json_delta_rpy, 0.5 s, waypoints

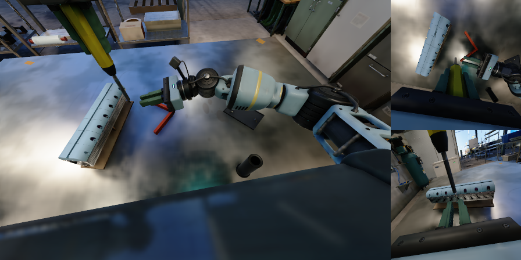R 531 100 899, 1 98 -19, 100 -2 -2, 13. L 538 148 1066, -1 -1 -100, 0 -100 1, 30. Base. Camera 207 -12 1211, 51 -9 -85, -17 -99 0

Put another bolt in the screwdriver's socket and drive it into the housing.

{"right": {"position": {"x": -25.1, "y": -144.2, "z": -7.5}, "rotation": {"roll": -26.4, "pitch": 17.2, "yaw": -12.8}}, "left": {"position": {"x": 3.0, "y": 125.6, "z": -12.3}, "grip": 0.00}}
